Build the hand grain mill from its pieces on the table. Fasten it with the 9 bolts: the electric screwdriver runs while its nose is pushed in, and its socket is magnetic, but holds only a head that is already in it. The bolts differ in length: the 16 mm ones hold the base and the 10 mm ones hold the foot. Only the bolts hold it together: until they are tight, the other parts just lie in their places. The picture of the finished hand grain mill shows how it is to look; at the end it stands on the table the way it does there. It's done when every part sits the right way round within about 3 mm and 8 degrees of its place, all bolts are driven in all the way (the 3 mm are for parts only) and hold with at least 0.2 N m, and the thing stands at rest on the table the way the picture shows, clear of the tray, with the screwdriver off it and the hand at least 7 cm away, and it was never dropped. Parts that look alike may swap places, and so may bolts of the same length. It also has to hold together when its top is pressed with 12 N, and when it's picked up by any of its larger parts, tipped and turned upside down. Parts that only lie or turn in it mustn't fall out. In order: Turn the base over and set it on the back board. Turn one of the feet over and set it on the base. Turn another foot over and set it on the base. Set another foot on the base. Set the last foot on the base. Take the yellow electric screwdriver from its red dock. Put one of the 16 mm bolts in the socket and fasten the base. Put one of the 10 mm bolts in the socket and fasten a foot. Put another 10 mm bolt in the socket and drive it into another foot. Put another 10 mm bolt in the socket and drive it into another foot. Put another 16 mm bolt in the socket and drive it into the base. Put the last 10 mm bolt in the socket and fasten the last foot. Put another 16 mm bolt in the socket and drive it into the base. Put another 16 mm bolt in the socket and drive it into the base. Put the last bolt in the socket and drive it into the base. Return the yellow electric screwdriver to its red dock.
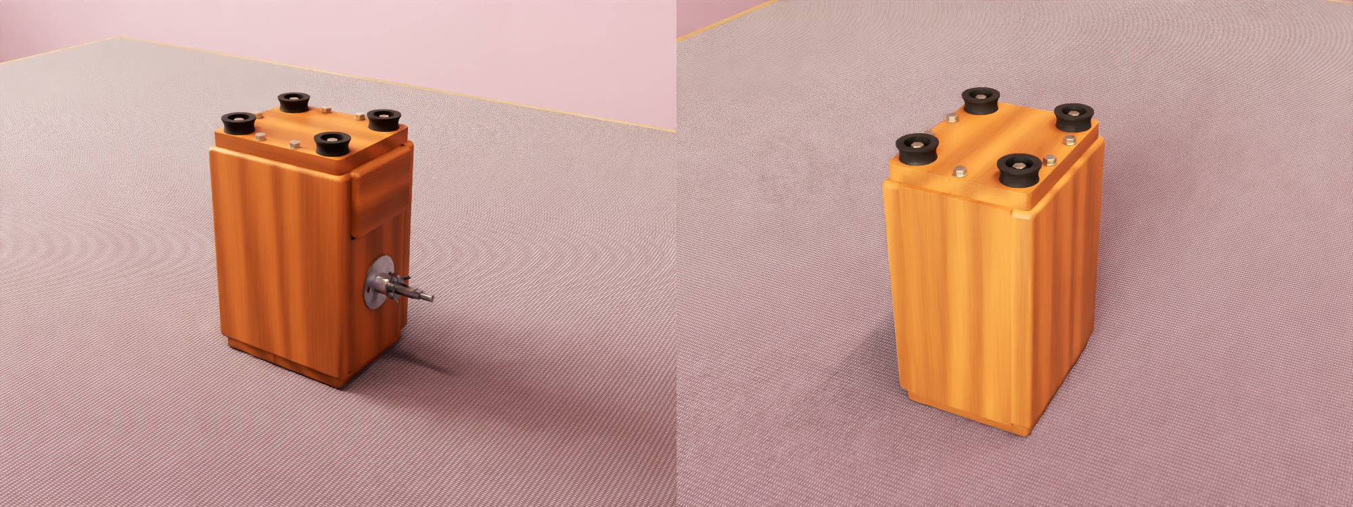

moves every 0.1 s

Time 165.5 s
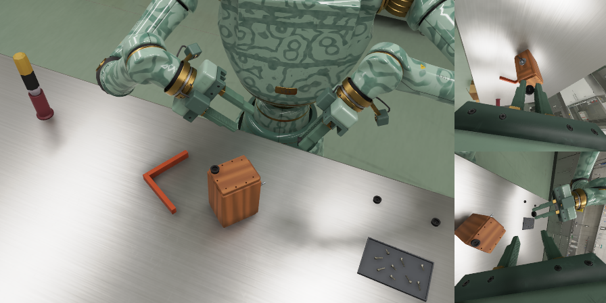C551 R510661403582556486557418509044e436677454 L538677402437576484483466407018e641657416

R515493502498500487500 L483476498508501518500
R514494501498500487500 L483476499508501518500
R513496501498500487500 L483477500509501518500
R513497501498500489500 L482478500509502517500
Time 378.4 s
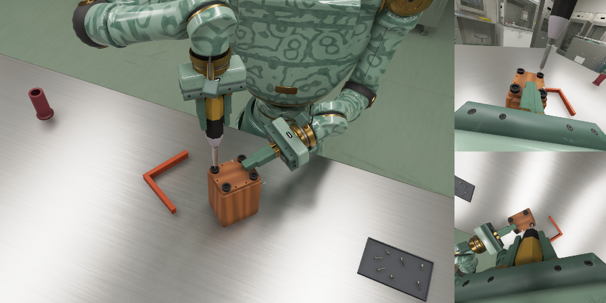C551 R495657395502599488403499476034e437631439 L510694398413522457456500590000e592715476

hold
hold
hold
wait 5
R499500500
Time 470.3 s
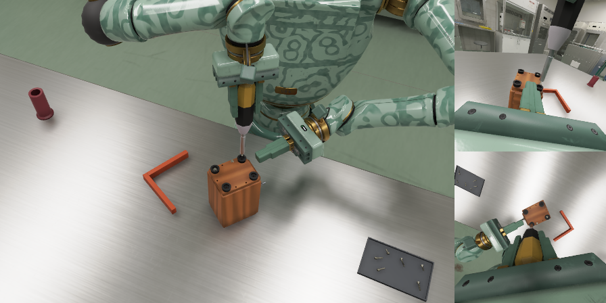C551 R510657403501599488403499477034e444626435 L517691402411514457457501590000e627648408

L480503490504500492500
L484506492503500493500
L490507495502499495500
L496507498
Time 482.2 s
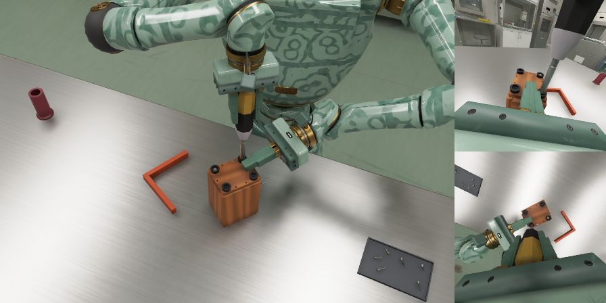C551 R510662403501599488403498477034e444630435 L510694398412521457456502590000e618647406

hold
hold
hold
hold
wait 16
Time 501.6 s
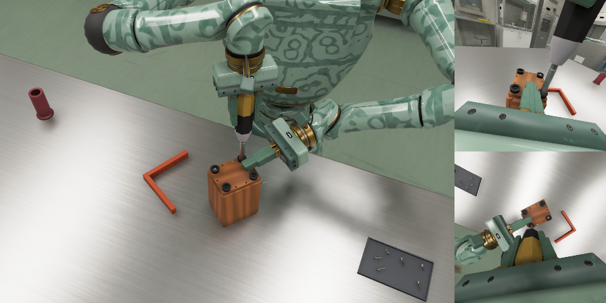C551 R510664404501599488403498477034e443632435 L510694398412521457456502590000e618647406

hold
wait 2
R499502499
R499500499
R499496499 L501515500
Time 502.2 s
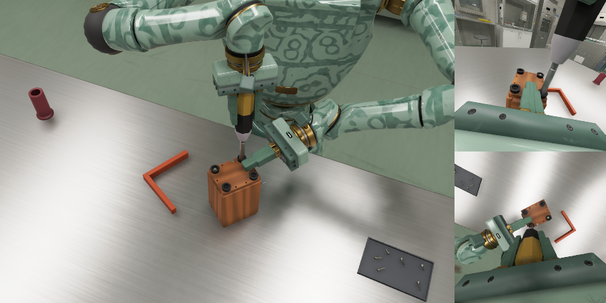C551 R509663404501599487403498477034e443631435 L510694398412521457456502590000e618647406

R499491499 L501513500
R500485499 L501511500
R500480499 L501507500
R500483499 L503503501
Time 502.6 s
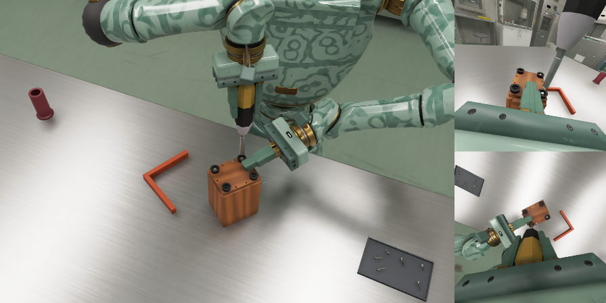C551 R509657403501599488403498477034e443627435 L510694398413524458457501590000e618646405

R499486499 L505498503
R500491500 L512492507
L519486511500500499500
L527486515501500499500e523484506
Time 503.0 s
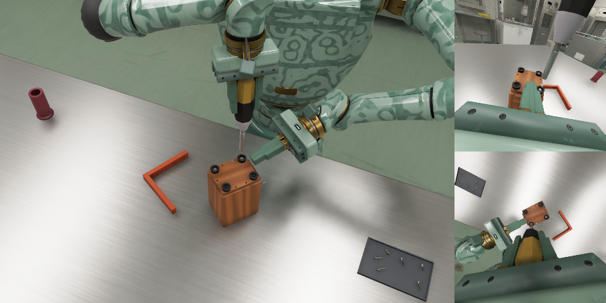C551 R509654403501599488403498477034e444623436 L516690401413526458456501590000e623642406

L533487516502500498500
L536490514505499497500
L537494509508498495500
L538499501510497492500e537480519
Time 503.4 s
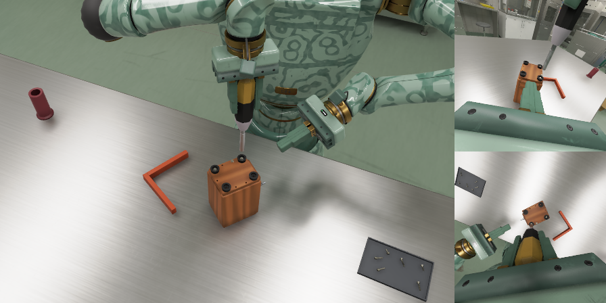C551 R509655403501599488403499477034e444623436 L529687405415533458455497589000e636634411

R500499501 L537504494513497490500e536481522
L536508490515496489500e530480522
L535511486516495489500e523478519
L534513484515495489500e514476515
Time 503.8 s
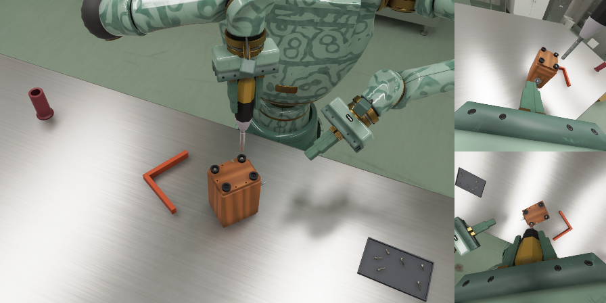C551 R509655403501599488403498477034e444623436 L546691400425555463448485584000e649626419

L533515481515495488517e505472510
L532514480514494488500e495467506
Re500505498 L532516481514493488500e488468502
L531516480513493487500e489476501
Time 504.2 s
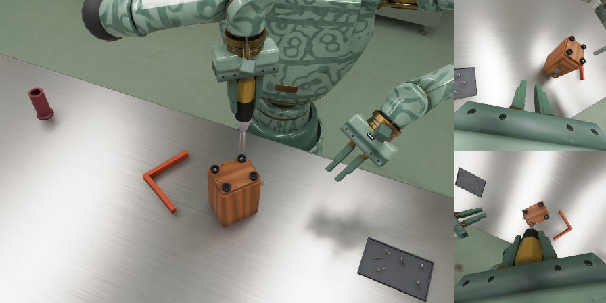C551 R509655404502599488403499477034e444624436 L559697392439573470438479576017e649614423

L530517479513492487500e492489500
L528515479512492488500
L529516481512492487500
L530517480512492486500e496507493
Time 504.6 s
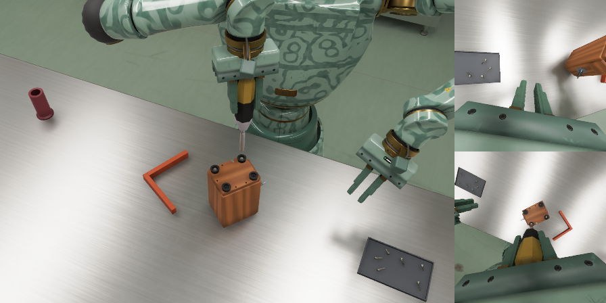C551 R509654403501599488403498477034e444624435 L571703383456587478426479564017e646611422

L530521481512492486500e499518491
L529522481512491487500e497521490
Re499500501 L528523482511491486500e493521488
L525523482510491486500e490521487
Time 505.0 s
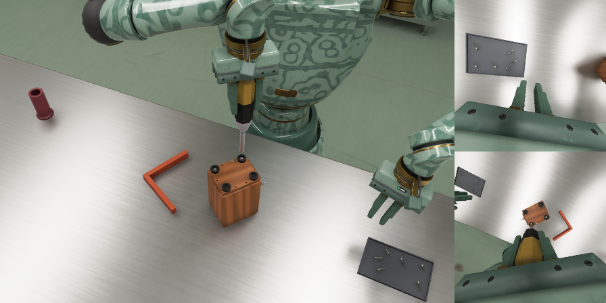C551 R509655403501599488403498477034e444625435 L583712375476597489416485551017e645619418

L523523484508490486500e486521486
L521527489508491486500e485525486
L517524489507492488500
L512521493505494490500e486518490
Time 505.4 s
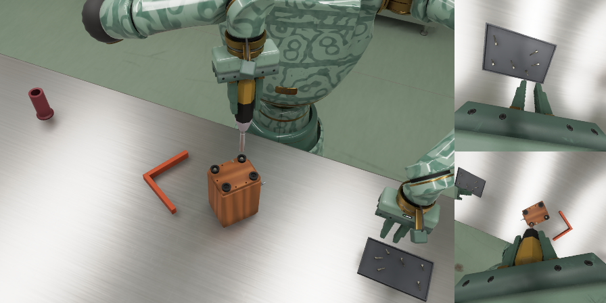C551 R509655403501599488403498477034e444624436 L591723370495600499408496539017e639628413

L508515496503495493500
L504509498501497496500
hold
L500500501e501503500
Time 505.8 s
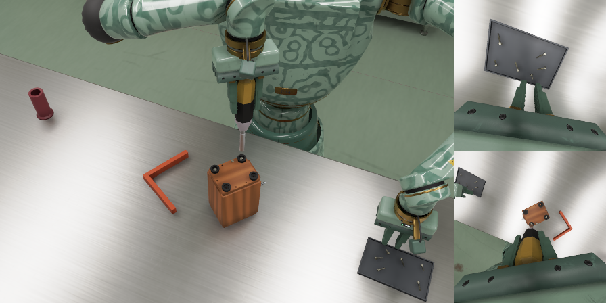C551 R509655403501599488403498477034e444624435 L592726369500600500407500536017e636632411

L500499501500500500500
hold
hold
hold
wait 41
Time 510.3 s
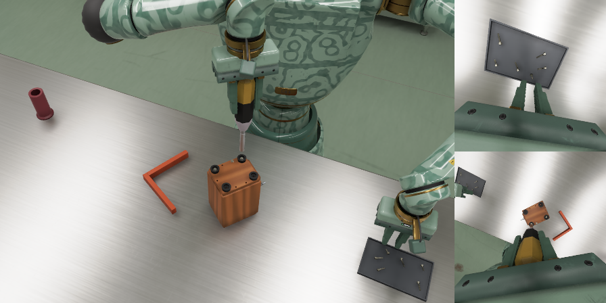C551 R509655403501599488403498477034e444624435 L592726369500600501407500536017e636632411

L499500498
L498500495500501500500e498507499
L497503492500502500500
L497506492500502500500e495513498
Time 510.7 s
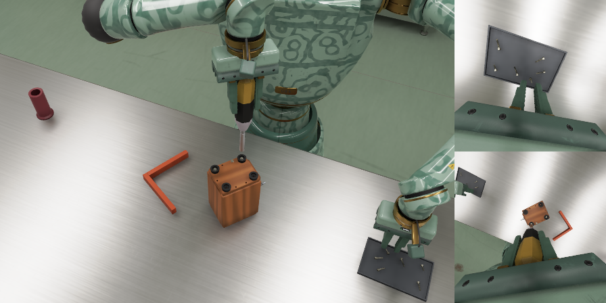C551 R509655403501599488403498477034e444624435 L591727367500600501407500538017e635635410

L497508495500502500500
L499508497
L500507499499501500500
L500505500
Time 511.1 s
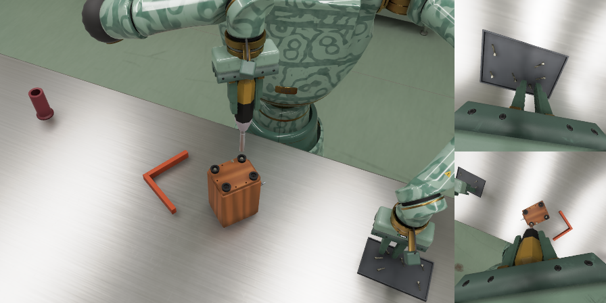C551 R509655403501599488403499477034e444624436 L591731365500600501408500540017e634638410

L500503501
L500502501
hold
hold
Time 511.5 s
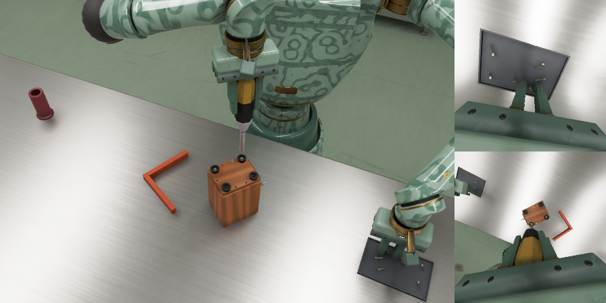C551 R509655403501599488403498477034e444624436 L591731365500600500408500540017e633639410

L500499501500500500493
hold
L500499500500500500497
hold
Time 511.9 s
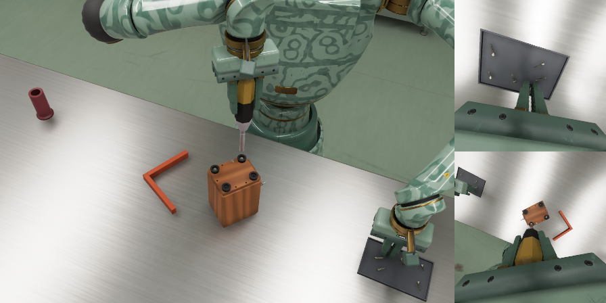C551 R509655403501599488403498477034e444624436 L591731365500600501408500540006e633639410

L500500501500500500497
hold
hold
L500499500500500500504
hold
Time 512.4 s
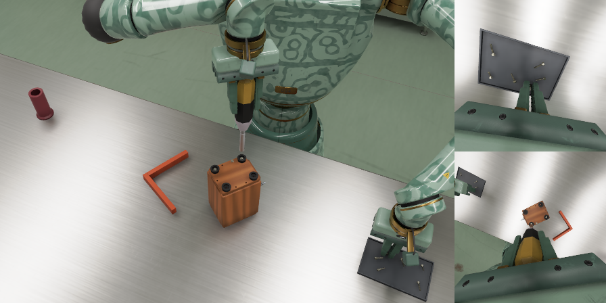C551 R509655403501599488403498477034e444624436 L591731365500600501408500540006e633639410

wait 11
L500499501500500500490
L501498500
L501496499
L502494496
L503494494
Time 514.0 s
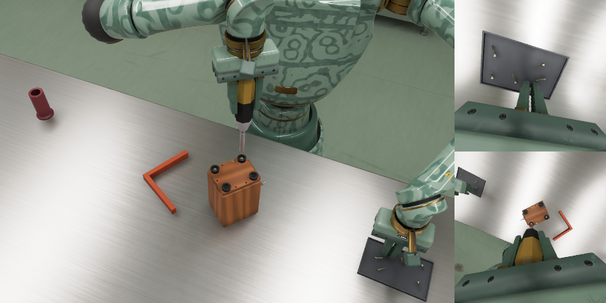C551 R509655403501599488403498477034e444624436 L591730364500600501408500539006e633639410

L503498493
L503503494
L502504496
L502503498
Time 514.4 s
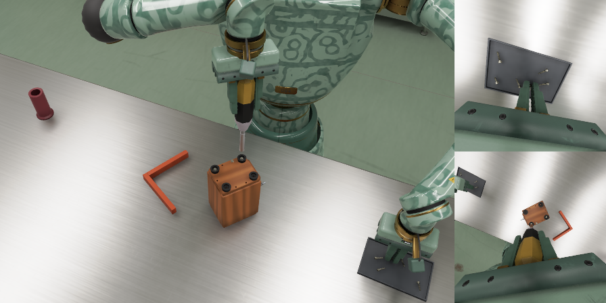C551 R509655403501599488403498477034e444624436 L592731362500600501408500540006e633640409

hold
L500500501500500500514
L500499501500500500505
hold
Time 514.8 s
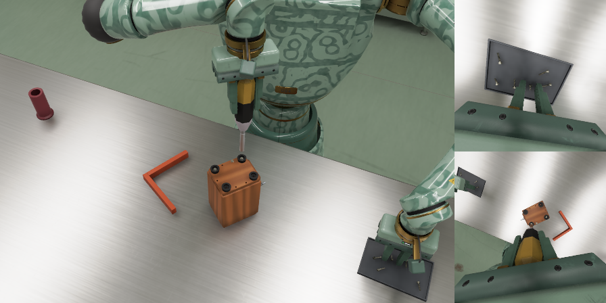C551 R509655403501599488403498477034e444624436 L592731361500600501408500540020e632641409

L500497500
L500495500500499500500
L500493502500496500500
L500492503500492500500
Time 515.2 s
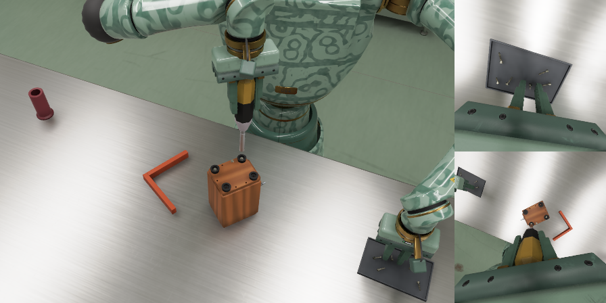C551 R509655403501599488403498477034e444624436 L592730362500600501407500537011e633640410

L499493505500487500500
L499495506500484500500
L499496506500482500500e505499501
L500496505500482500500
